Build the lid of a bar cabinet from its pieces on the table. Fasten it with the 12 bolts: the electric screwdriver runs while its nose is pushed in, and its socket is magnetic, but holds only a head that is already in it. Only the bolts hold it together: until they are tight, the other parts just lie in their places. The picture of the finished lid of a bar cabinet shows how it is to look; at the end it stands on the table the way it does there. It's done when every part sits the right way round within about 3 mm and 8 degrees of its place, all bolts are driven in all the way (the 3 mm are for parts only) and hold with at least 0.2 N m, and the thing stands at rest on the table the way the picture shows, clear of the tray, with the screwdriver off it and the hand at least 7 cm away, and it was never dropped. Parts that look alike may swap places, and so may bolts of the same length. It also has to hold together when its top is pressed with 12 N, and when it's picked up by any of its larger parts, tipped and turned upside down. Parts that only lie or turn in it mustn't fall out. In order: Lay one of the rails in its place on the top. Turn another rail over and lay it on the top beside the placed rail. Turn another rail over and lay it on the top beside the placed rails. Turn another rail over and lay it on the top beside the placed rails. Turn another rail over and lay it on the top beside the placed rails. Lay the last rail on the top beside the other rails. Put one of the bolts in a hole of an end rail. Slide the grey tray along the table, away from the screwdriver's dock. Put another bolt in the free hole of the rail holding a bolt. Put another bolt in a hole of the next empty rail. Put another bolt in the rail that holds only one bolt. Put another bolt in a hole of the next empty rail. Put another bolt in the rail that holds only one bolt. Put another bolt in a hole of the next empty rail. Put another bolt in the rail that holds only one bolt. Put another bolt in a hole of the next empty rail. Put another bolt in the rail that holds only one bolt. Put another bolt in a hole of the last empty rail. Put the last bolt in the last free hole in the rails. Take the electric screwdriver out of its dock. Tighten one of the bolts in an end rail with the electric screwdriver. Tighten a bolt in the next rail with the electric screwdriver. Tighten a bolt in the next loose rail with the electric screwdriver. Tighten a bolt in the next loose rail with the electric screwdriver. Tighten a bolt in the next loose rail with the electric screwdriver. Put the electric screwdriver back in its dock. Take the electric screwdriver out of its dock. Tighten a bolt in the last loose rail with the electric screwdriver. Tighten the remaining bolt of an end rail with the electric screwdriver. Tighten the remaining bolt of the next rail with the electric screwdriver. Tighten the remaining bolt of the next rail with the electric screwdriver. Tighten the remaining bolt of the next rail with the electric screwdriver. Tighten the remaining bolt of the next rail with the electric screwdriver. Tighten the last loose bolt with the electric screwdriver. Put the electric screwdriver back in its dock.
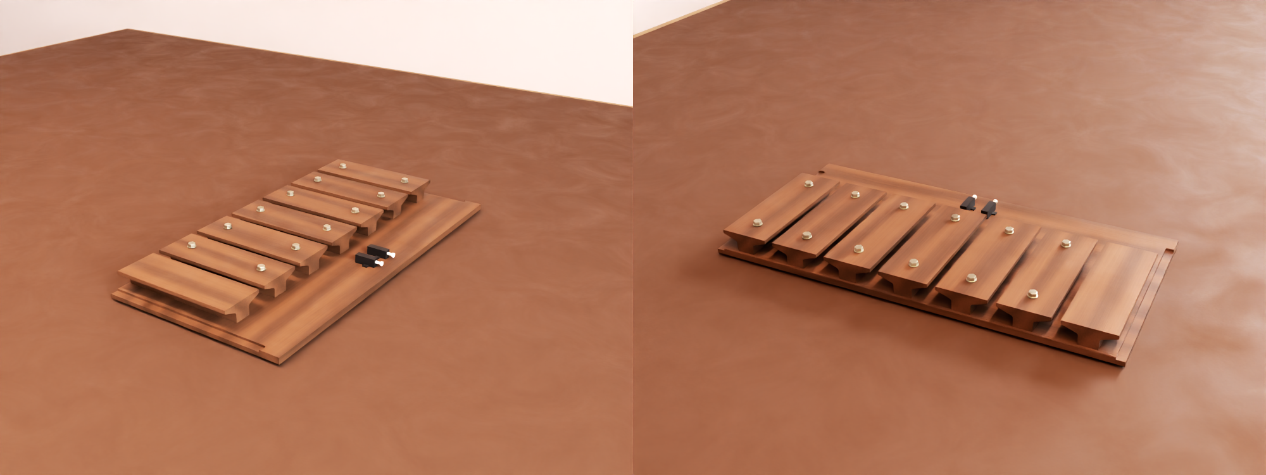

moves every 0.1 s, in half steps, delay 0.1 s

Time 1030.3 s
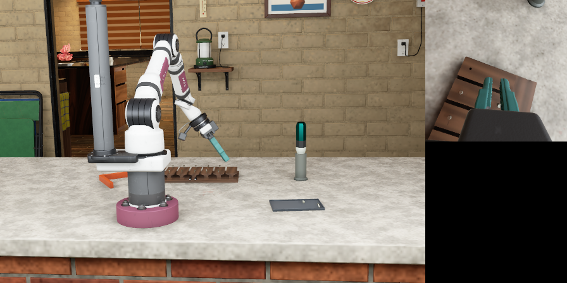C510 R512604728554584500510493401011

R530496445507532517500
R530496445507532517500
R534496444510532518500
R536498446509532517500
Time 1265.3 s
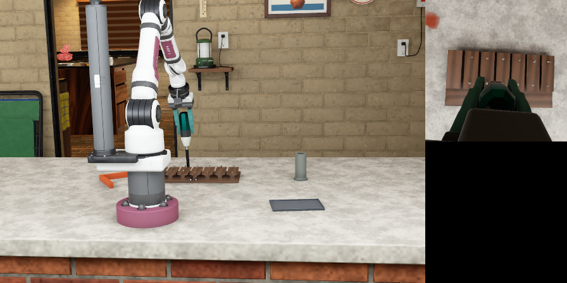C510 R478579731508593536598499481033

R502502500501500504500
hold
hold
hold
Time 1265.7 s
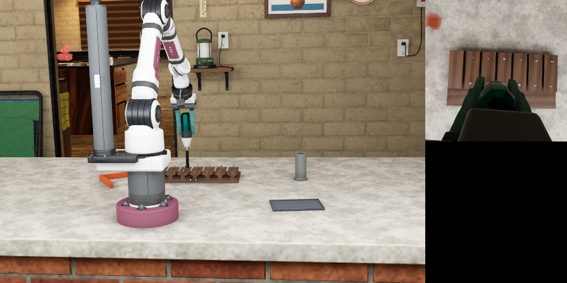C510 R478580731506593536598501481033

hold
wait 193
R494498501500496500500
R488498502500490500500
R485500505500488500500
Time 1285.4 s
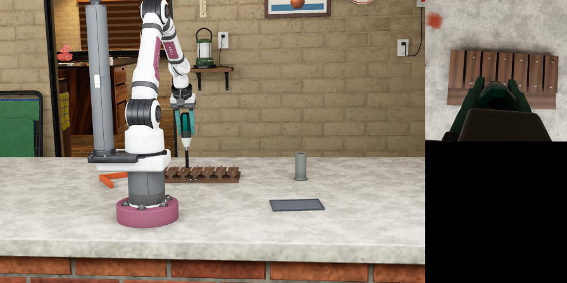C510 R478580731505593536599501483033

R487502505500488500500
R489502504500488500500
R491502504500488500500
R493502504500488500500
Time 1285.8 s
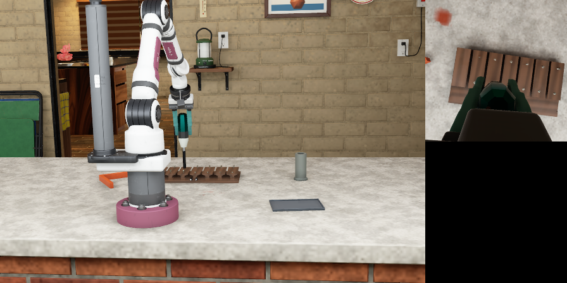C510 R475580733502593536600501493033

R494502503500488500500
R496500503500492500500
R498500502
R500500500
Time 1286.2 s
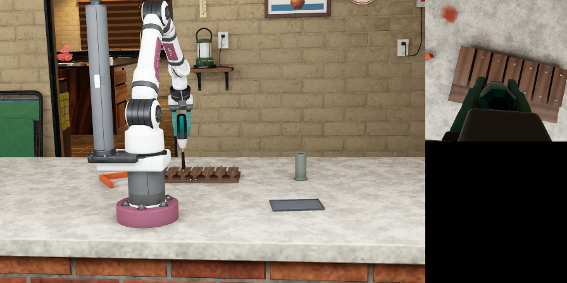C510 R474581733500593536600501499033

R500500498
R500502498
R500502500
R502502500
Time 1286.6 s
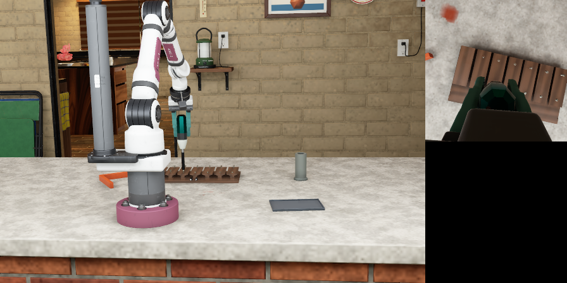C510 R474582733500593536600501499033

hold
R500500500
hold
hold
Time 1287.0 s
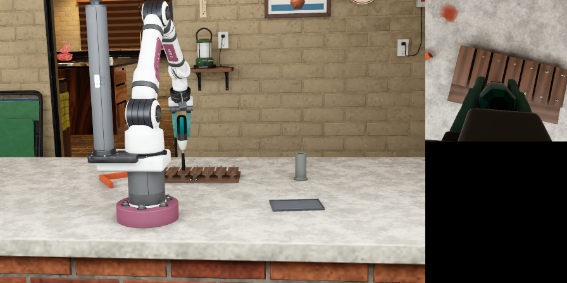C510 R474582733499593536600501499033

hold
hold
hold
hold
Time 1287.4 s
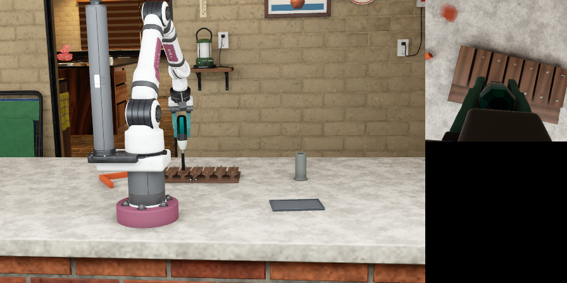C510 R474582733499593536600501499033

hold
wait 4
R498500498
hold
R498500498
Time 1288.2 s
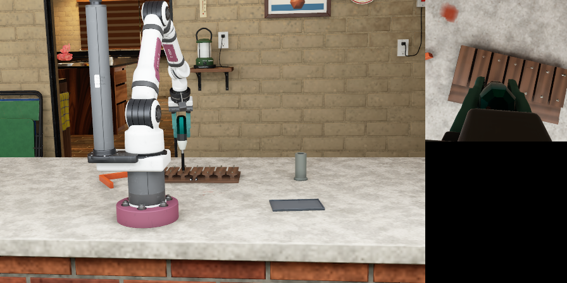C510 R474582733499593536600501499033

R498500498
R498502498
R500506498
R500508500
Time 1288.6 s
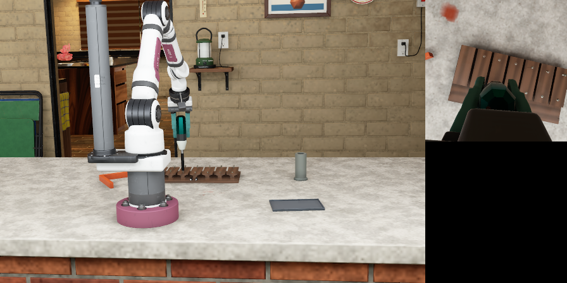C510 R473583733500593537600501499033

R500508500
hold
R500508498
hold
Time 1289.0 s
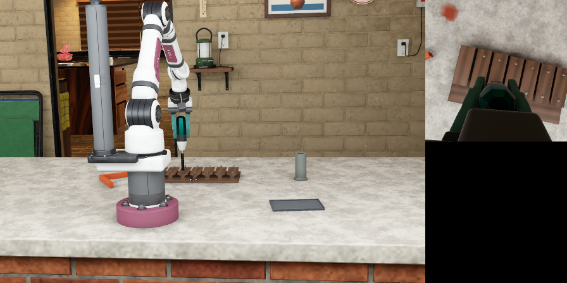C510 R473583733500593537600501499033

hold
hold
R502508498
hold
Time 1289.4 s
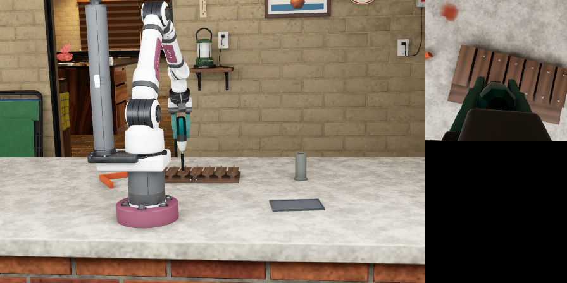C510 R474583733499593537600501499033

hold
R500508500
hold
hold
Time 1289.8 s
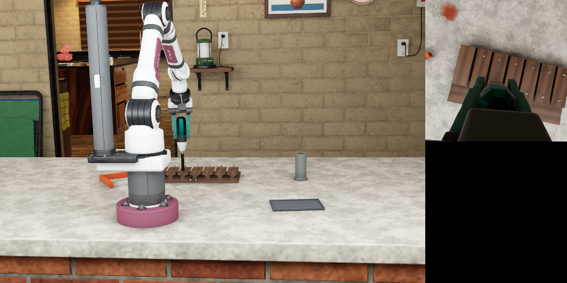C510 R474583733499593537600501499033

R500508500
hold
hold
R500506500
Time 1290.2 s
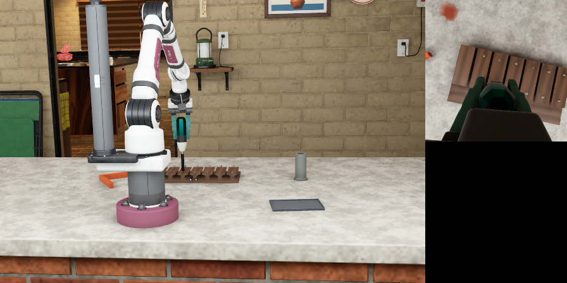C510 R474584733499593536600501499033

hold
hold
hold
hold
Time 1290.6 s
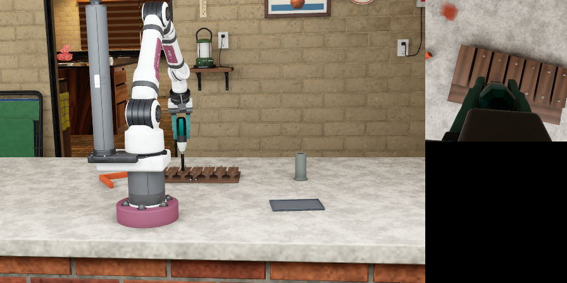C510 R474584733499593536600501499033

hold
hold
hold
hold
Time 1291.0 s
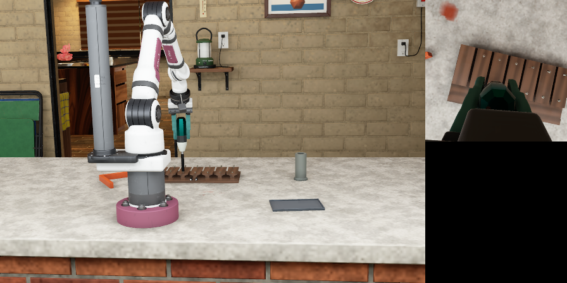C510 R474584733499593536600501499033

hold
hold
hold
hold
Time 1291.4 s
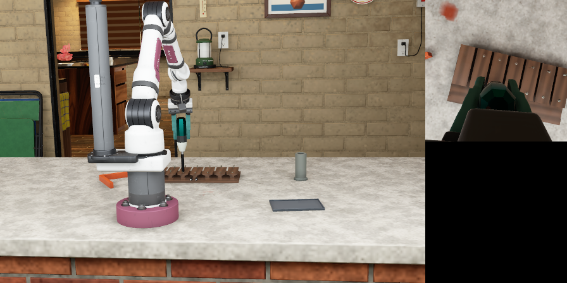C510 R474584733499593536600501499033

hold
hold
R502508500
hold
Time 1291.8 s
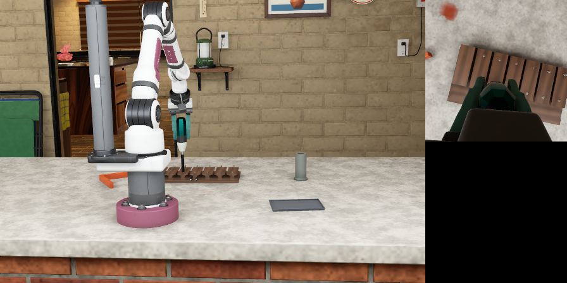C510 R474584733499593536600501499033

R502508500500500500500
hold
R502508500500500502500
hold
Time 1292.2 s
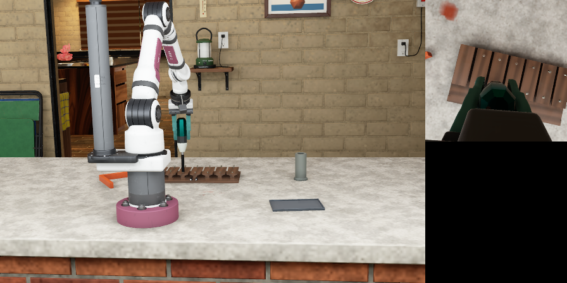C510 R474584733498593536600502500033

R502506500
R502506500500500502500
hold
R502508502
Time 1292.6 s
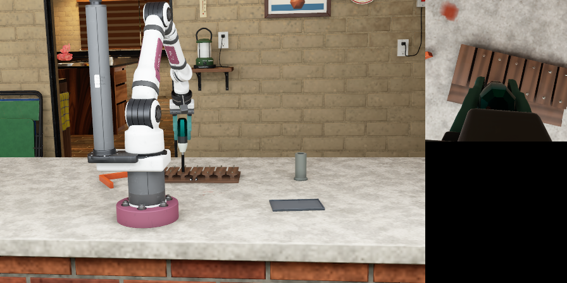C510 R474585733497593537600503500033

R502508502500500502500
R504508501500500502500
hold
R502508500500500500500
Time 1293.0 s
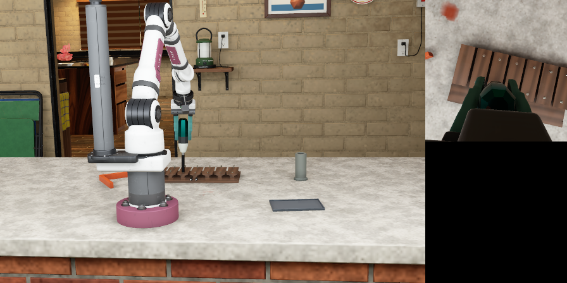C510 R475585733496593536600505500033

R502508500
R502510500
R502510498
hold
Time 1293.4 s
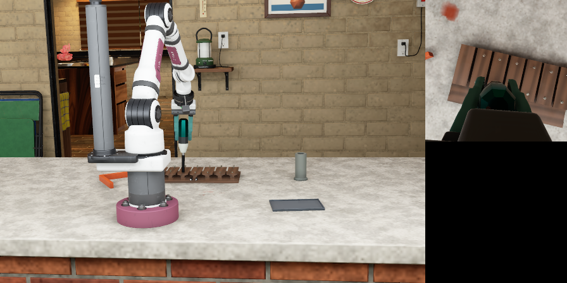C510 R475585733495593536600505500033

R502512498
hold
hold
R500514500
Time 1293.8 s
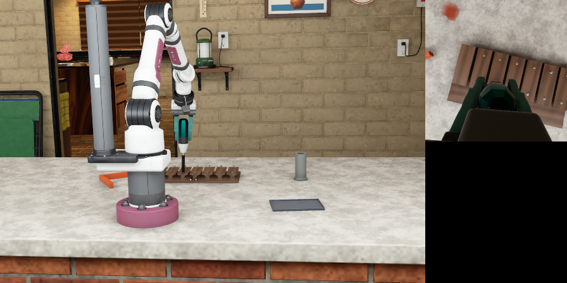C510 R475585733495593537600505500033

hold
hold
hold
hold
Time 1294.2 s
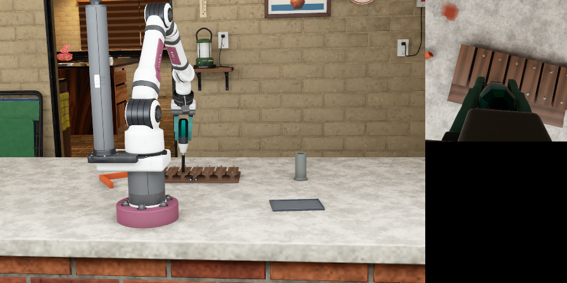C510 R475585733495593536600505500033

hold
hold
hold
hold
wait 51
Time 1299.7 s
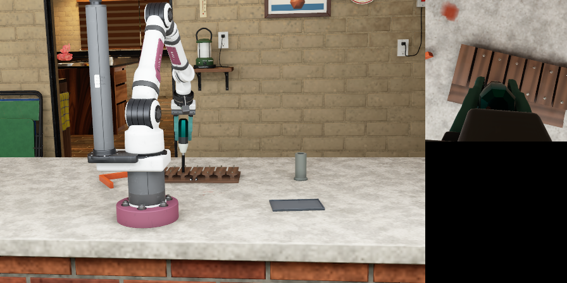C510 R475585733495593537600505500033

hold
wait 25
R500512498500500500500
R500506498
R502500500500500502500
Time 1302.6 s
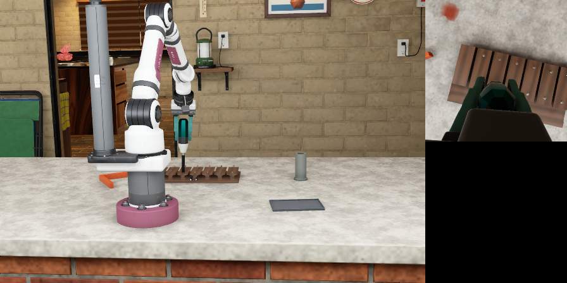C510 R475585733495593537600505500033

R502496500
R504498499501500504500
R510500498502500508500
R518502498501502514500
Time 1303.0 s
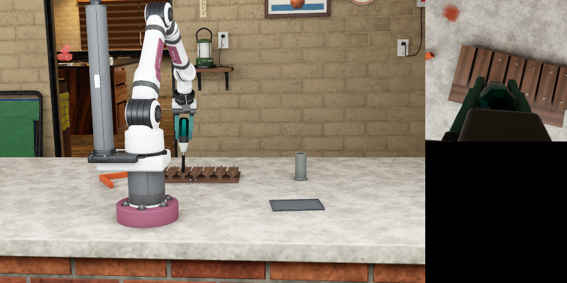C510 R476584733493592537600508500033

R522502498501502516500
R522504498501502516500
R524504497501500516500
R526506497501500516500
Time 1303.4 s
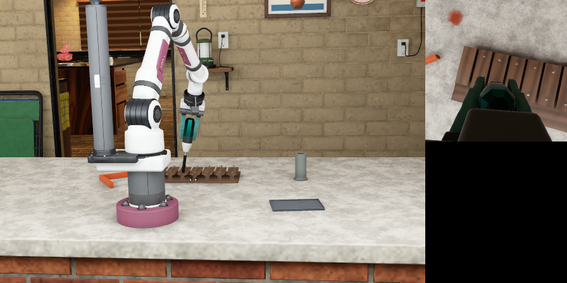C510 R480585732480590539598522500033

R526508497501500516500
R524508497501502514500
R522508498500502512500
R518504498502500508500
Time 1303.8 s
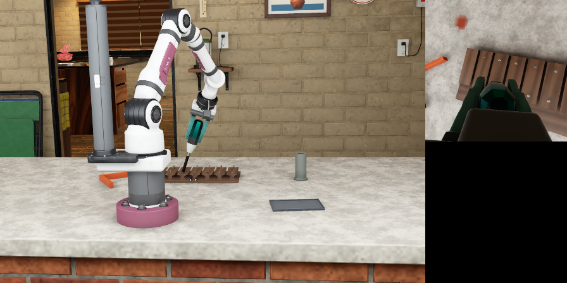C510 R484586732466585540593537500033

R512500498500500502500
R508488498500500498500
R506470499
R512450498500504498500
